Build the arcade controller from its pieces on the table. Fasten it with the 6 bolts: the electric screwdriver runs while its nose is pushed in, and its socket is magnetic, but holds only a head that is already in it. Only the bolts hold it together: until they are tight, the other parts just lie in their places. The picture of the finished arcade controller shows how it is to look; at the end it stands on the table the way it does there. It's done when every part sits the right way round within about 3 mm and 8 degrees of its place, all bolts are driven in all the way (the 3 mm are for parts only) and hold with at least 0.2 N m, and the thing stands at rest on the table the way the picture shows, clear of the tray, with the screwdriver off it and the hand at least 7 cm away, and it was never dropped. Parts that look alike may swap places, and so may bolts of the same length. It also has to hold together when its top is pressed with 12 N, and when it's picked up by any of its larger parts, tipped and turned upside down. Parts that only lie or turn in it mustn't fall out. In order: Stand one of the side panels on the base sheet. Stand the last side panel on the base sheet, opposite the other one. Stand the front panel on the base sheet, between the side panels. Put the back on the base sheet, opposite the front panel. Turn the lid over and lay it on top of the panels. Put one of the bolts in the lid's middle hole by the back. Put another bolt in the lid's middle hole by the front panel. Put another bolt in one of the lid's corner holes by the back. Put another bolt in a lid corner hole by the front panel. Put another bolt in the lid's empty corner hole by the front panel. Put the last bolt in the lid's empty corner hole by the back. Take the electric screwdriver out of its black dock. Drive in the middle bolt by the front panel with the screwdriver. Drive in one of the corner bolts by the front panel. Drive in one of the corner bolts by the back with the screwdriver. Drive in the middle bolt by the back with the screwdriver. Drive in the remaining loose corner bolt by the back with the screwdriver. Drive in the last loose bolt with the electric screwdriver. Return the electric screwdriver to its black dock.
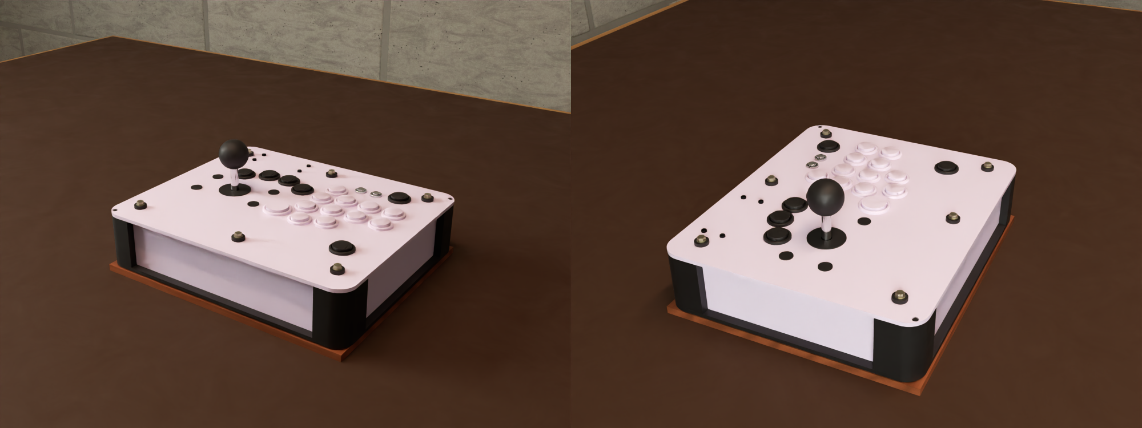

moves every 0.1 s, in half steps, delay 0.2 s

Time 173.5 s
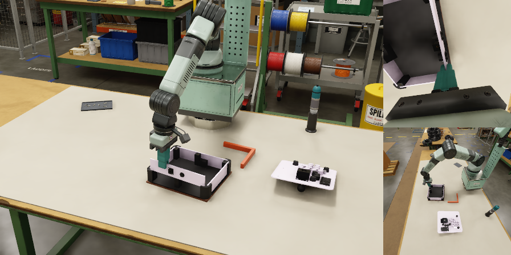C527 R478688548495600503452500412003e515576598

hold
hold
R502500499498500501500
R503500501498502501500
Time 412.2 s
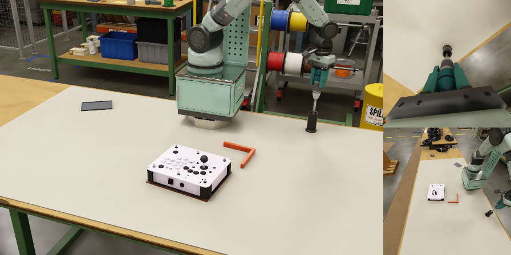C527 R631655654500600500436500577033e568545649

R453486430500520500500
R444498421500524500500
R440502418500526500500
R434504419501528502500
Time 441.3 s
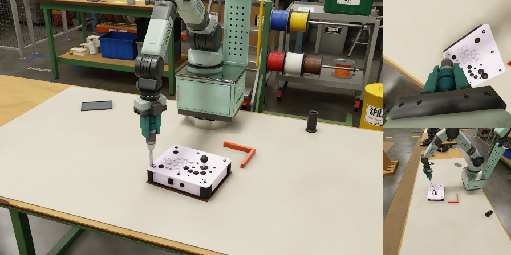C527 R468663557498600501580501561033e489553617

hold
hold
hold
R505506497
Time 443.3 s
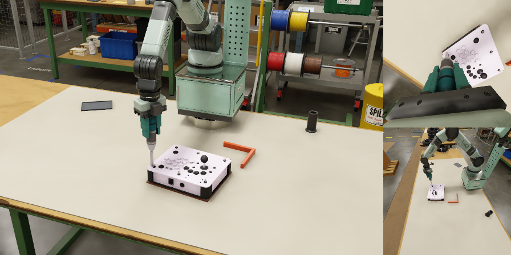C527 R468663556499600501580500561033e489554617

hold
R504508498
hold
hold
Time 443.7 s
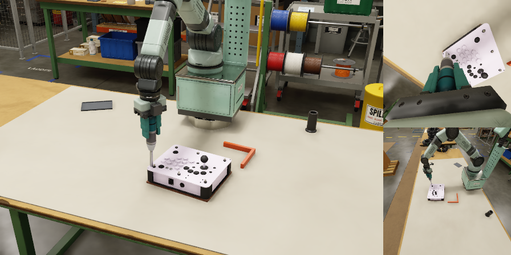C527 R468663556499600501579500561033e489554617

R502506499
hold
hold
hold
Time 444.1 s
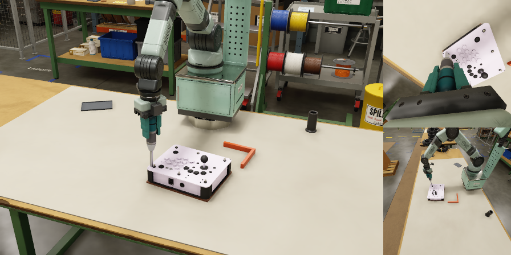C527 R468663556499600500579501561033e489554617

hold
hold
hold
hold
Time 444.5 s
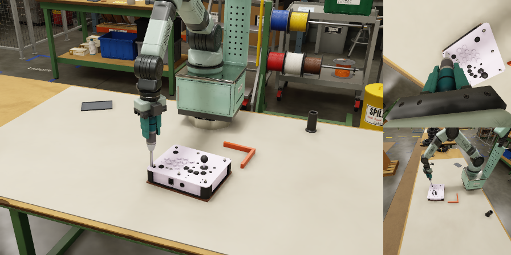C527 R468663556500600500579500561033e489554617

R503504501
R503502501
R503494501
R503486501
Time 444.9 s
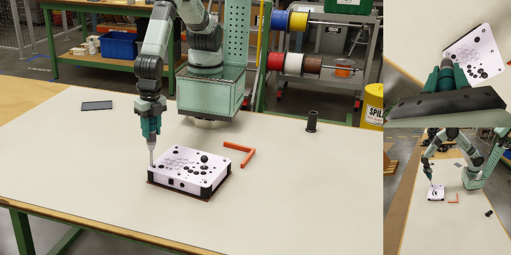C527 R468663556499600500579500561033e489554617

R502478499
R499470498
R499468498
R500470500
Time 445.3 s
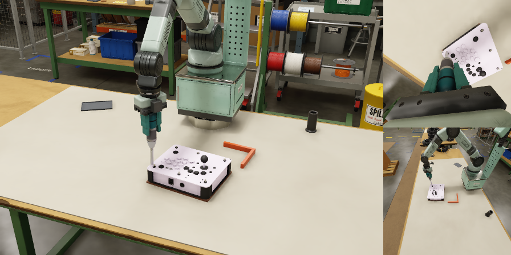C527 R469660556500600500579500561033e489552618

R498474501
R498480501
R500488500
hold
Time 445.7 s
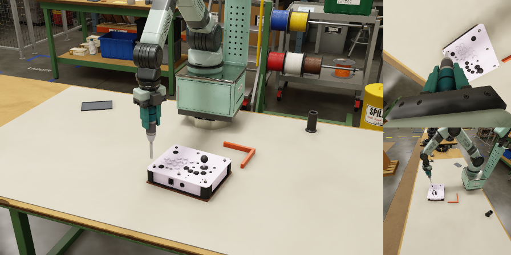C527 R468654556500600500579500561033e489550621

hold
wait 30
R500502500
R502506499499500498500
R504508500
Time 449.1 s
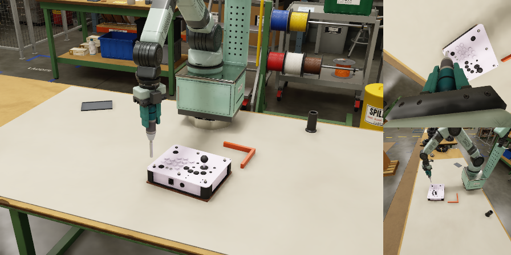C527 R468653556500600500579500561033e490549621

R504508500497500499500
R504510500497500499500
R503510501496500497500
R503510501
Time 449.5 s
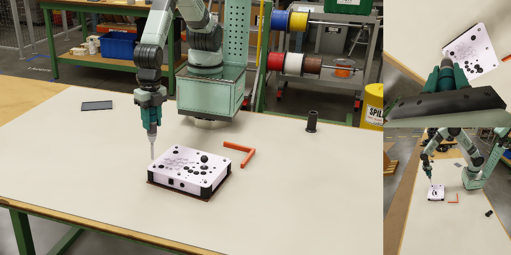C527 R469655556501600498579500561033e489549621

R503510501499500498500
R504510498499500498500
R504508498
R502504499
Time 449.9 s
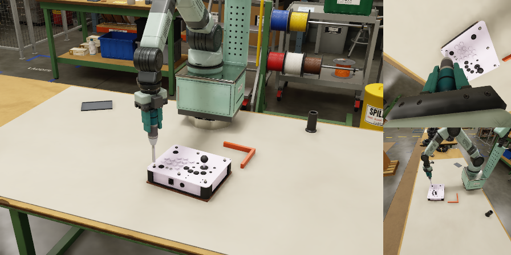C527 R470658556503600497579500561033e488550620

R502502499
R499502498
R499504498
R500506500
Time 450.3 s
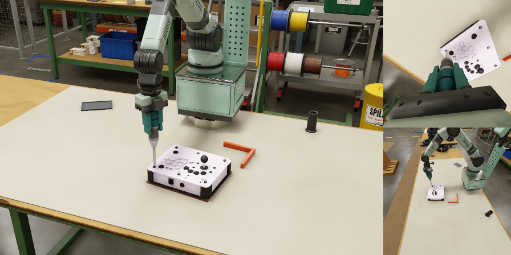C527 R470659556503600497579500561033e488551620

R501508502
R498512501
R498512501
hold
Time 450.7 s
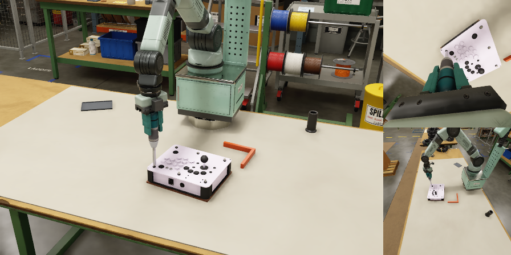C527 R470660556503600497579500561033e488551619

R499510503
hold
R499506503
R503500501
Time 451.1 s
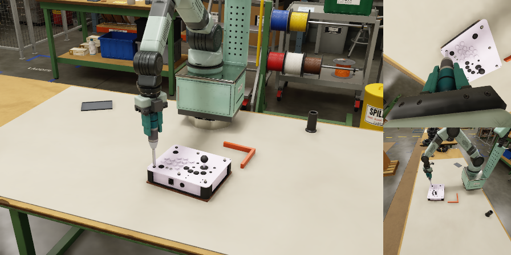C527 R470661556503600496579500561033e488552619

R502496499
R499496503
R499496503
hold
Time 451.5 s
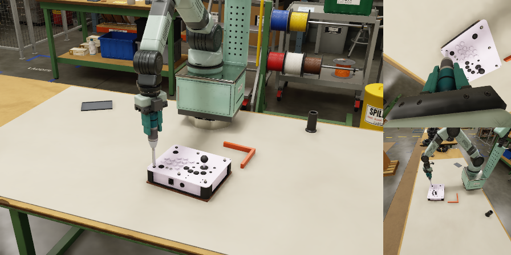C527 R470660556503600496579500561033e488551620

hold
R500500500
R500504500
R502506499
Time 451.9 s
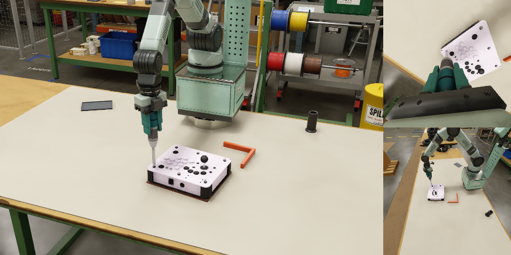C527 R470660556503600497579500561033e488551620

R502506499
R501508502
R499506503
hold
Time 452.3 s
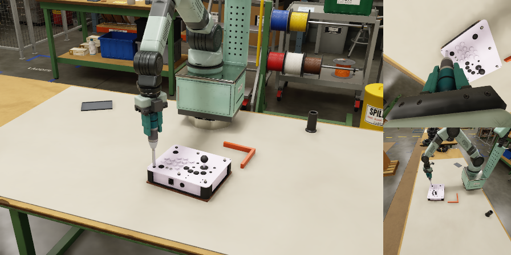C527 R470661556503600497579500561033e488552619

R500506500
R500506500500500500500
hold
R501506502
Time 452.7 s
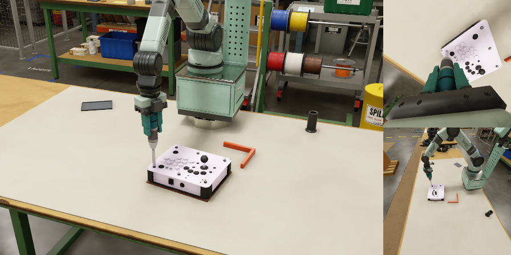C527 R470661556503600496579500561033e487552619

hold
hold
hold
hold
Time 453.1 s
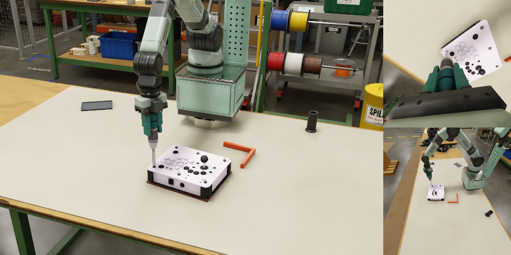C527 R470661556503600496579500561033e487552619

hold
R500508500
hold
R502508499
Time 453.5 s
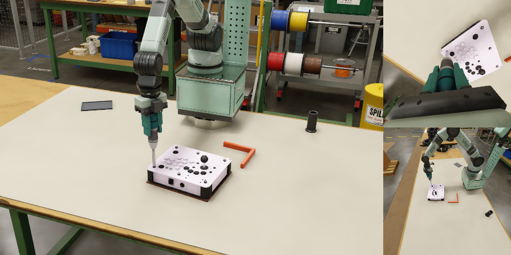C527 R470661556503600496579500561033e487552619

hold
hold
R501508502
hold
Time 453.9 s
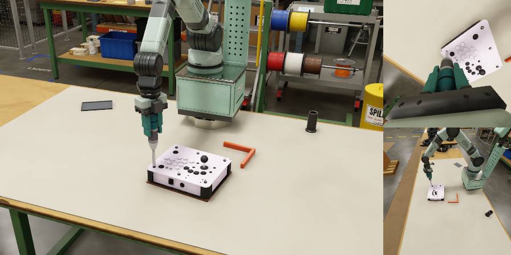C527 R470661556502600497579500561033e488552619

R501506502
hold
hold
hold
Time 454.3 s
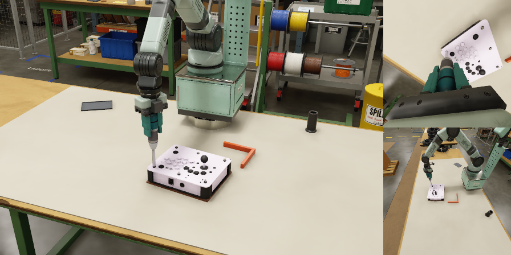C527 R470662556503600496579500561033e487552619

hold
hold
hold
hold
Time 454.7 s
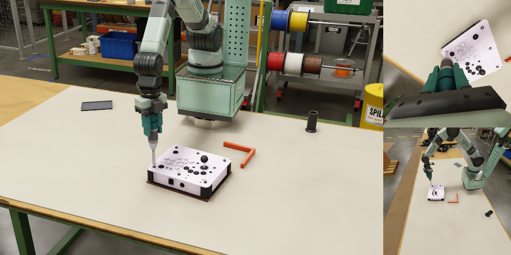C527 R470662556503600496579500561033e487552619

R500506500
hold
R500508500
hold
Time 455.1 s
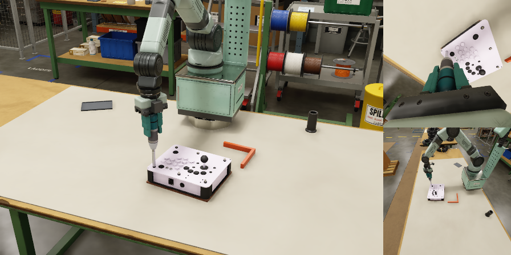C527 R470662556503600496579500561033e487552619

hold
hold
R500508500
hold
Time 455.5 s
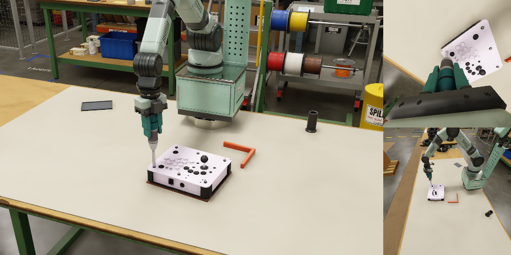C527 R470662556503600496579500561033e487552619

hold
hold
hold
hold
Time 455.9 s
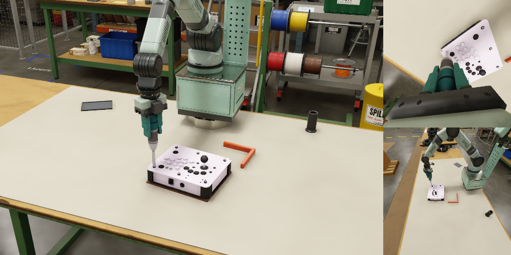C527 R470662556503600496579500561033e487552619

hold
hold
hold
hold
